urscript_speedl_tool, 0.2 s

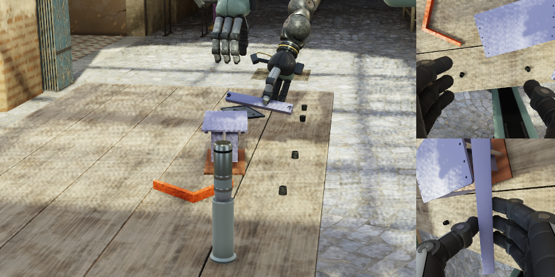R 156 435 1768, -38 76 -53, 20 63 75, 9, tips 0 -14 144, 23 13 147, 0 13 147, -23 12 146. L 60 268 1572, 0 100 -1, 39 0 92, 83, tips 0 55 146, 23 -46 147, 0 -46 147, -23 -46 147. Camera 568, 0 29 96, 100 1 0

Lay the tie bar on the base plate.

speedl(in_tool([0.009, -0.205, 0.012, 1.09, 0.27, 0.37]), a=5) # right
rq_move(255) # right
set_thumb([0.000, 0.000, 0.000]) # right
set_index([0.000, -0.004, -0.007]) # right
set_middle([0.000, 0.000, 0.000]) # right
set_ring([0.000, 0.000, 0.000]) # right
speedl(in_tool([0.023, 0.113, 0.011, 0.01, 0.01, 0.25]), a=5) # left
rq_move(124) # left
set_thumb([0.000, -0.025, 0.000]) # left
set_index([0.000, 0.035, 0.000]) # left
set_middle([0.000, 0.035, 0.000]) # left
set_ring([0.000, 0.035, 0.000]) # left
